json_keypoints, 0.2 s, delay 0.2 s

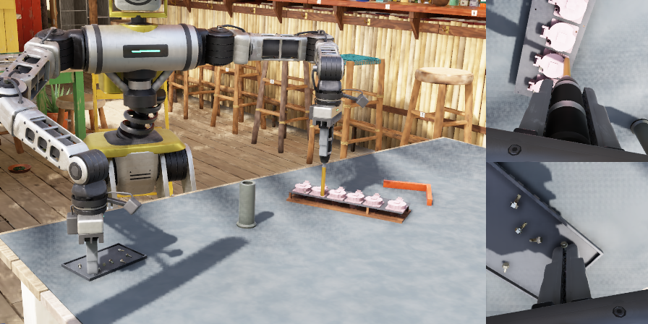R 549 -226 15, 0 0 -100, 99 -16 0, 2. L 358 406 156, 0 0 -100, 70 -71 0, 30. Base. Camera 1734 -404 589, -88 37 -29, 38 92 2
{"right": {"points": [548.8, -225.9, 135.3, 538.1, -224.7, 15.3, 559.5, -228.2, 15.3]}, "left": {"points": [358.2, 405.9, 275.8, 375.9, 388.6, 155.8, 340.7, 424.1, 155.9]}, "base": [0.0, 0.0, 0.000]}

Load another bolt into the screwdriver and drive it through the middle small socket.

{"right": {"points": [545.6, -223.9, 156.4, 535.2, -218.6, 36.5, 554.9, -221.8, 36.3]}, "left": {"points": [375.3, 377.5, 271.2, 374.0, 384.4, 151.0, 360.0, 398.4, 153.6]}, "base": [-0.2, 0.0, 0.000]}
